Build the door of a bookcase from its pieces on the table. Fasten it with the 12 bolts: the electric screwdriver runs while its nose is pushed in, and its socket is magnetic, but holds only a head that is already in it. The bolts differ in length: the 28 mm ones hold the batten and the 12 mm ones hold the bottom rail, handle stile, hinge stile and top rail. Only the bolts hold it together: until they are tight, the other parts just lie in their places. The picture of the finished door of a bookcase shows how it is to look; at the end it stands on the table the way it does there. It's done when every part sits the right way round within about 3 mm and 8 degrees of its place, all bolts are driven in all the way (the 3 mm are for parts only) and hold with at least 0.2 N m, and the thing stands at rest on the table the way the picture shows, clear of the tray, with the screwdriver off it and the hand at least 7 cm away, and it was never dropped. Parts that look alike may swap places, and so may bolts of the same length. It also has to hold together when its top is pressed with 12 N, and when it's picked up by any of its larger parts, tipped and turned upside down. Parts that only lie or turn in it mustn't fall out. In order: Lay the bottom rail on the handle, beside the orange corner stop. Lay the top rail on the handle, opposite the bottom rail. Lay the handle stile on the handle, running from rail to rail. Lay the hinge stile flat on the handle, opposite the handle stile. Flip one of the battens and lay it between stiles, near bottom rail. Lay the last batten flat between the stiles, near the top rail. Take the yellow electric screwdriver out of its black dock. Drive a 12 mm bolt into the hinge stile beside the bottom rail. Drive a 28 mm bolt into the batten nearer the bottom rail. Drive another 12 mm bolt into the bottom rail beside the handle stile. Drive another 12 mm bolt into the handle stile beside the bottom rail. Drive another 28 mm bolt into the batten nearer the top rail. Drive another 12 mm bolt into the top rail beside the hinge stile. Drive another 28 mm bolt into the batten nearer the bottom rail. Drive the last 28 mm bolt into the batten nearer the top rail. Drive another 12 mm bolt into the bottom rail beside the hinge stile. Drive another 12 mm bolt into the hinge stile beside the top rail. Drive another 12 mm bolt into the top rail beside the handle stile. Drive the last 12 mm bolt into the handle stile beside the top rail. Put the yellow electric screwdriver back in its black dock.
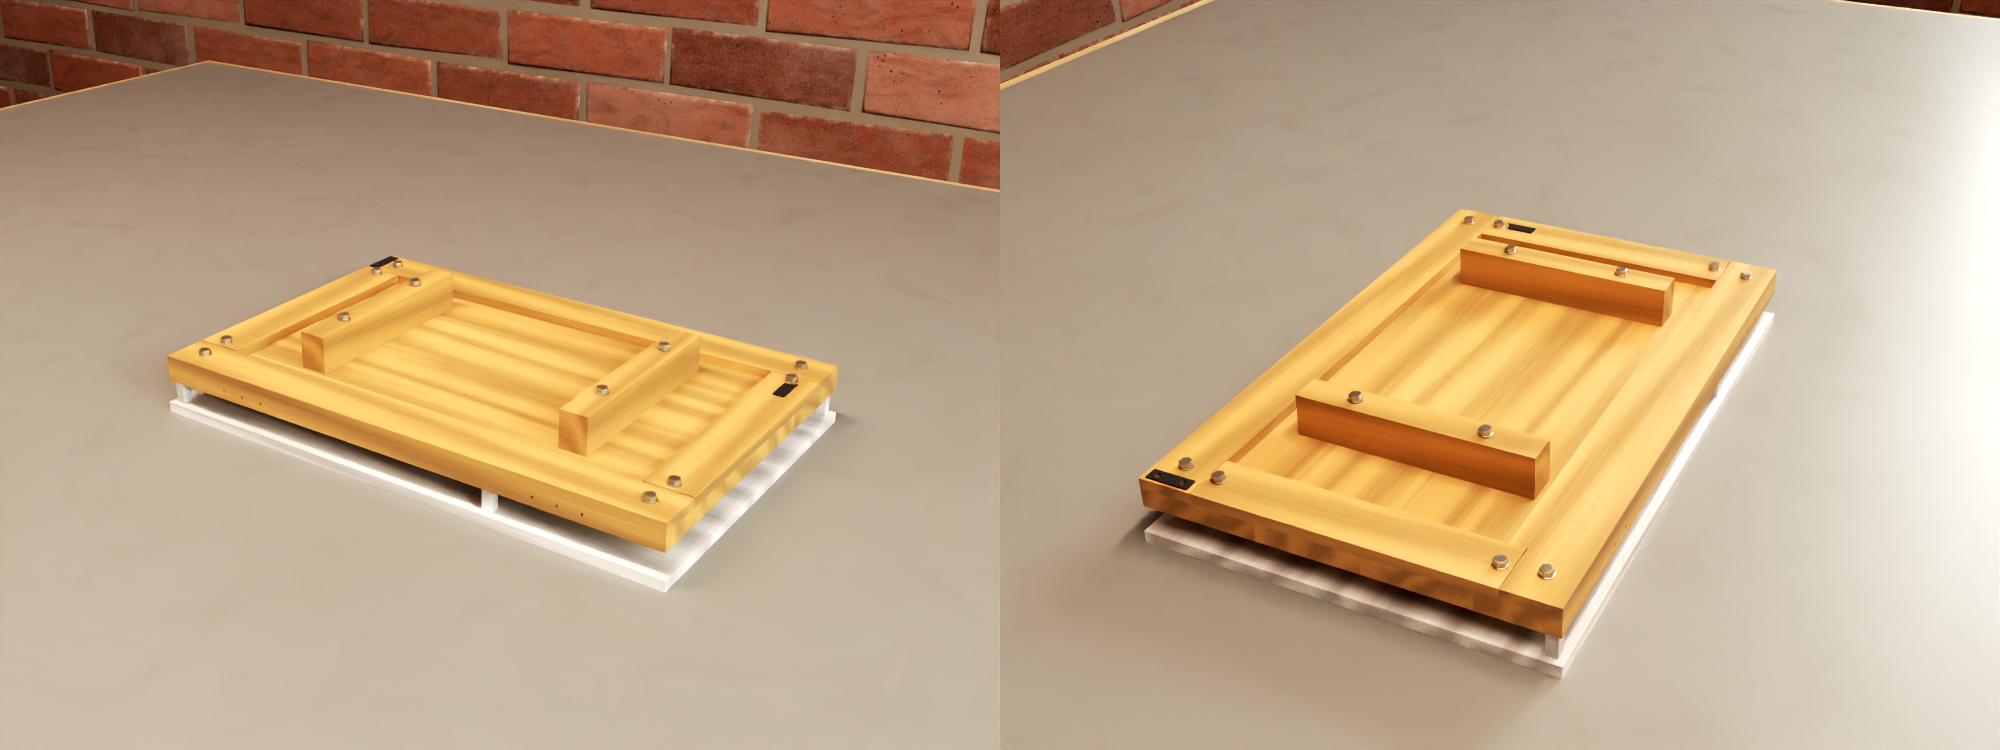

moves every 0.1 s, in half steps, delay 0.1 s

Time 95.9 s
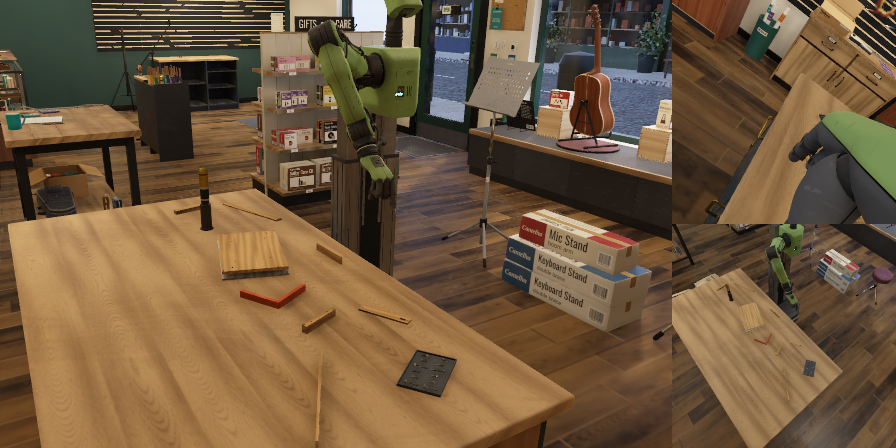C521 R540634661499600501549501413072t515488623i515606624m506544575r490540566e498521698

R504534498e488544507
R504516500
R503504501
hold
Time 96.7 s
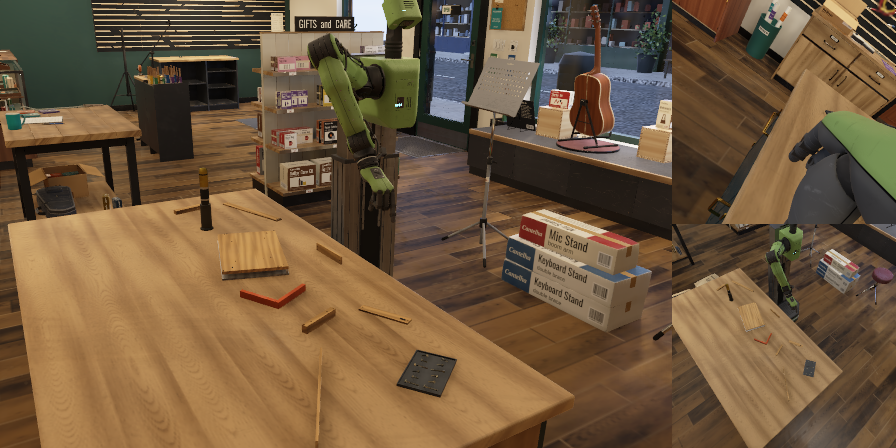C521 R541642661500600500549500413072t515488623i515606624m506544575r490540566e498529699

hold
R500506500e496508502
R500518500e496522502
R500534500e498536501
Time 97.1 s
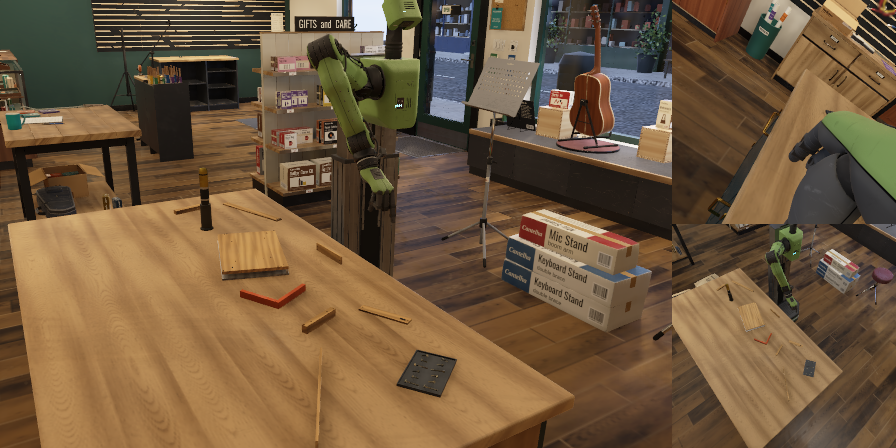C521 R541642661500600500549500413072t515488623i515606624m506544575r490540566e497530699

R501548497e500548500
R502558499e502558499
R502562499e500564500
R502562499e494566502
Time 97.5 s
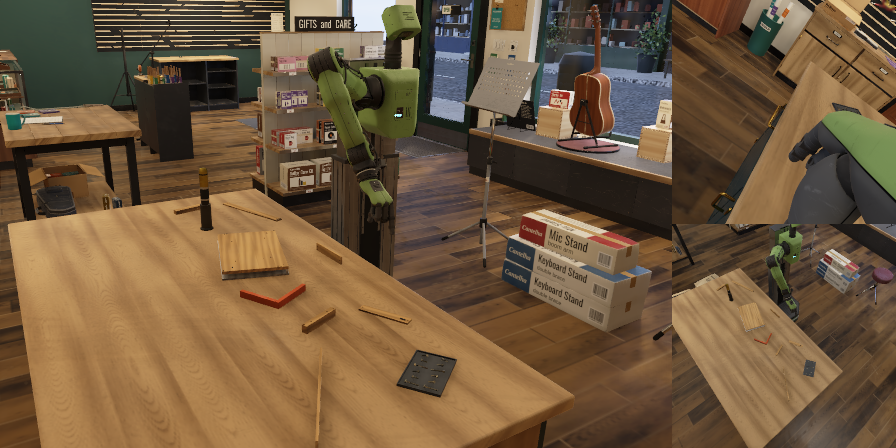C521 R540653661499600501549501413072t515488623i515606624m506544575r490540566e498539699

R504556498e492564506
R504546498e488554507
R504530498e486540508
hold
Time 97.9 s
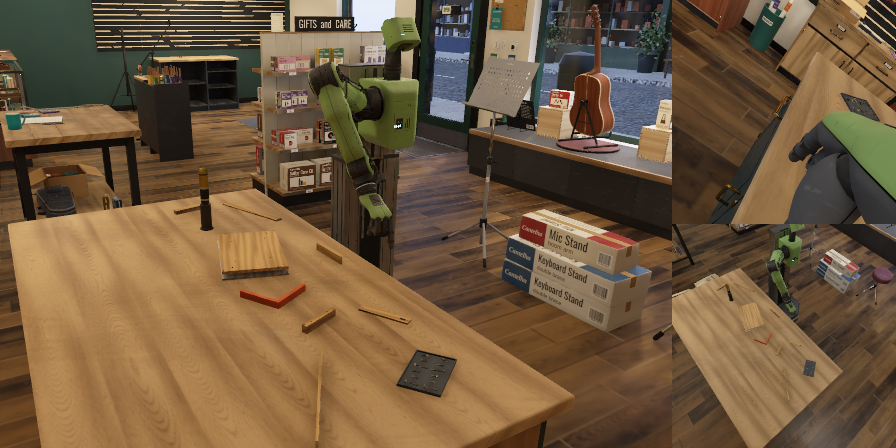C521 R540663661499600501549501413072t515488623i515606624m506544575r490540566e499549698

hold
hold
hold
hold
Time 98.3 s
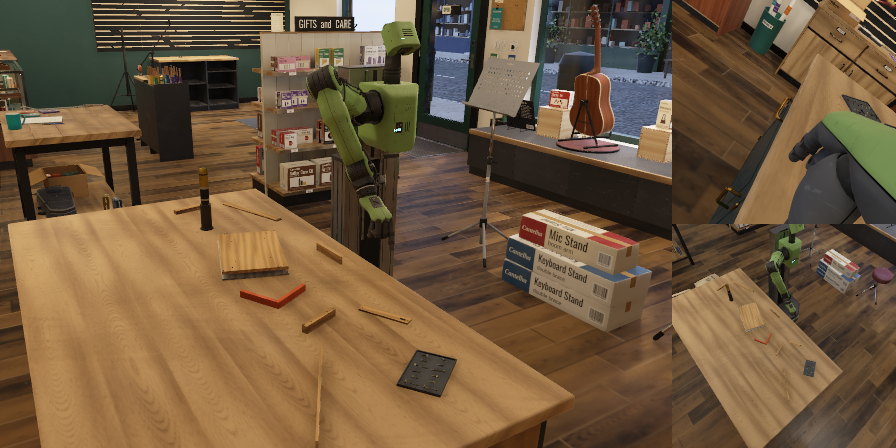C521 R541664661500600500549500413072t515488623i515606624m506544575r490540566e497552699

hold
R498500501500502500500
R492500506497508497500
R482502509493514494500
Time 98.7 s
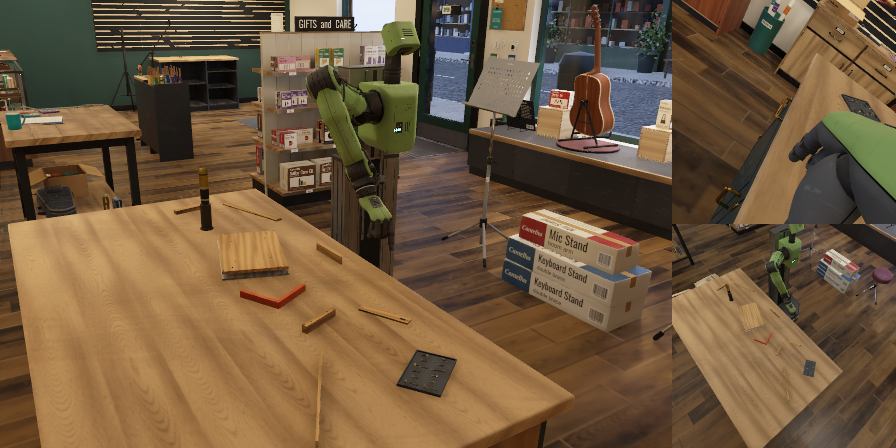C521 R540664661501600500548499412072t515488623i515606624m506544575r490540566e497552699

R470502512491522493500
R465502514490526491500t500505501i500495501
R463502520489530489500t500512501i500489501
R461500520489532489500t500513501i500488501
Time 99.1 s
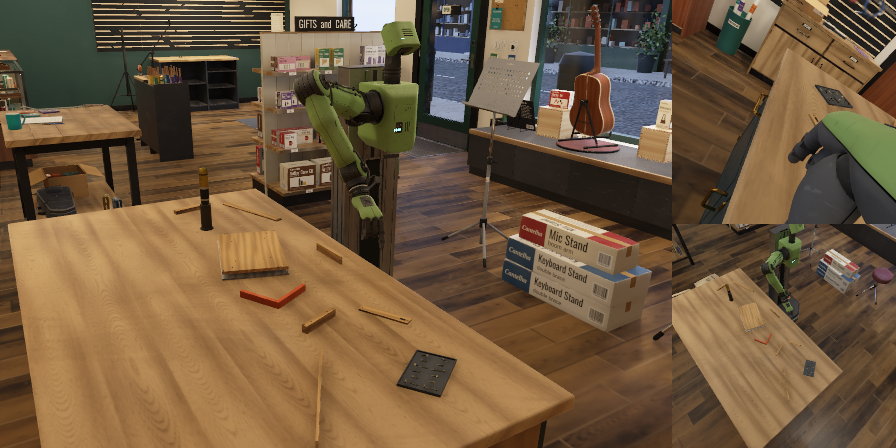C521 R534664664506600492533491406067t515491624i515602625m506544575r490540566e487556702

R459500521489532489500t500511498i500486493
R459500521492534490500t500510493i500487487
R462502522492534490500t500513484i500488483
R463502520494534490500t501510485i501491489
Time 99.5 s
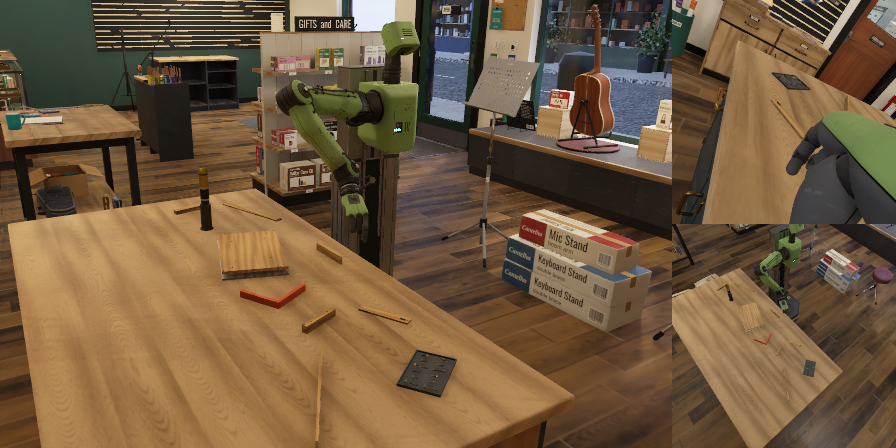C521 R526664668511598483509482402040t515508620i516582615m506544575r490540566e474564708

R463502520494532490500t501509489i501496495
R463502520495534489500t500504496i500497499
R463500520495534487500t500503499
R465500519495534487500i500496500m500500499
